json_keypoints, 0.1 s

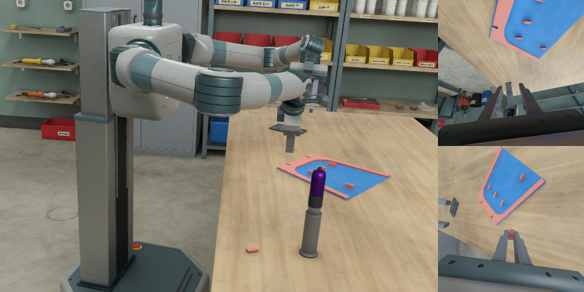R 549 -83 151, -1 51 -86, 8 -86 -51, 15. L 569 69 244, -1 -70 -71, 100 -1 0, 46. Base. Camera 623 -1531 632, -19 93 -33, 97 22 6
{"right": {"points": [549.9, -143.9, 254.2, 547.2, -67.5, 160.1, 550.0, -97.6, 142.1]}, "left": {"points": [570.1, 153.5, 329.5, 602.0, 68.9, 244.0, 536.5, 69.3, 244.3]}, "base": [0.0, 0.0, 0.000]}

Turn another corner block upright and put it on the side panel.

{"right": {"points": [563.7, -106.3, 268.1, 563.0, -19.6, 184.6, 563.3, -34.8, 171.2]}, "left": {"points": [570.7, 129.4, 308.5, 603.0, 44.0, 224.1, 537.5, 44.3, 224.1]}}
